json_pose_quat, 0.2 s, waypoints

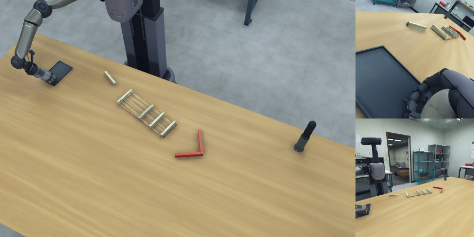R 517 -191 1, -29 -2 -96, -7 100 1, 0, tips 15 32 90, 16 43 92, 5 37 59, -9 35 52. Base. Camera 1308 966 1552, -47 -24 -85, -45 90 -1
{"arm": {"position": [0.517, -0.191, 0.001], "rotation": [0.145, 0.036, -0.989, 0.003], "gripper": 0.000, "thumb": [0.015, 0.032, 0.090], "index": [0.016, 0.043, 0.092], "middle": [0.005, 0.037, 0.059], "ring": [-0.009, 0.035, 0.052]}, "base": [0.000, 0.000, 0.000]}

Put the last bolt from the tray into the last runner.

{"arm": {"position": [0.517, -0.191, 0.006], "gripper": 0.001, "thumb": [0.015, 0.034, 0.089], "index": [0.016, 0.042, 0.091], "ring": [-0.009, 0.034, 0.053]}}
